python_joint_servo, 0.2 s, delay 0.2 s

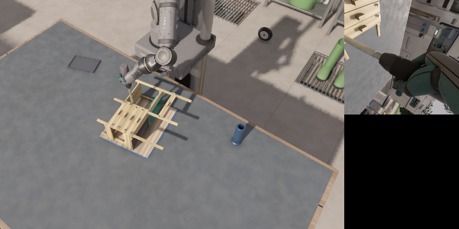R joints -55 17 -17 114 -62 69 49, 430 79 273, -8 -85 -53, 99 -1 -14, 0, tips 13 40 103, 18 46 103, 4 32 100. Torso joints 571. Base. Camera 972 724 1138, -48 -35 -81, -60 80 1
arm.servo_j([-0.955, 0.297, -0.296, 1.990, -1.078, 1.197, 0.852])
arm.gripper.move(0.000)
arm.move_thumb(0.013, 0.040, 0.103)
arm.move_index(0.018, 0.046, 0.103)
arm.move_middle(0.004, 0.032, 0.100)
torso.move(0.571)
base.move(0.000, 0.000, 0.000)

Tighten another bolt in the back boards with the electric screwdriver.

arm.servo_j([-0.970, 0.306, -0.301, 2.009, -1.123, 1.205, 0.919])
arm.move_thumb(0.016, 0.055, 0.097)
arm.move_index(0.016, 0.035, 0.098)
arm.move_middle(0.004, 0.030, 0.099)
